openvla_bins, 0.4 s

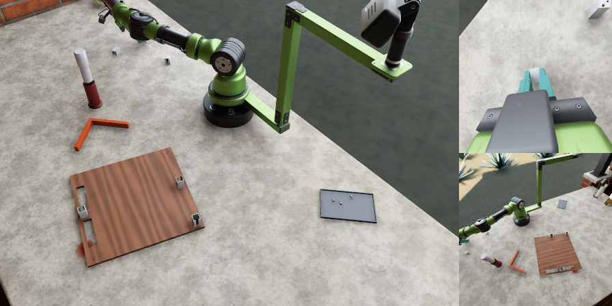R -349 -456 1694, 49 58 65, 5 73 -68, 18. Camera 970, 0 -68 -74

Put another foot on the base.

93 143 83 101 96 116 0
